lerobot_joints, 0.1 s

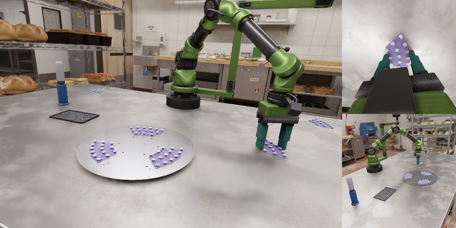R joints -39 48 17 82 -32 61 -162, 322 388 15, 0 0 -100, -44 90 0, 56. Camera 933 319 263, -88 -36 -30, -39 92 5
{"j1.pos": -39.4, "j2.pos": 48.4, "j3.pos": 16.8, "j4.pos": 81.7, "j5.pos": -32.2, "j6.pos": 61.2, "j7.pos": -162.2, "grip.pos": 60}

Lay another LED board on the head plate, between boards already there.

{"j1.pos": -38.6, "j2.pos": 46.2, "j3.pos": 16.9, "j4.pos": 81.7, "j5.pos": -32.2, "j6.pos": 63.6, "j7.pos": -162.6, "grip.pos": 58}
